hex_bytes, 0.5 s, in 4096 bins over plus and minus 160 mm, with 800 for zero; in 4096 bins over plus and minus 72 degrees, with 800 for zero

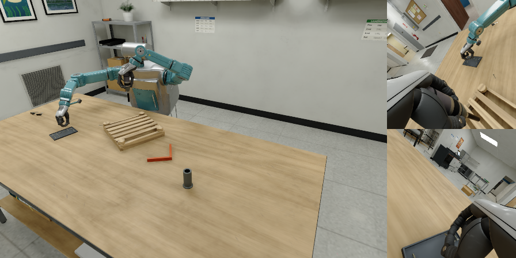R -840 711 1323, 8 97 -21, -18 -19 -96, 0, tips 19 39 106, 20 51 108, 7 45 63. L -409 458 1364, 0 100 0, 91 0 42, 25, tips 16 -26 124, 23 -66 124, 6 -66 123. Base. Camera 761, -1 49 87, 100 2 0

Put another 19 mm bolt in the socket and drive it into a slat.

9535E96A677A7BA533FEF8008008008008008008008008007FC7FE7F9800800800E46800800800800800800800800800800800800
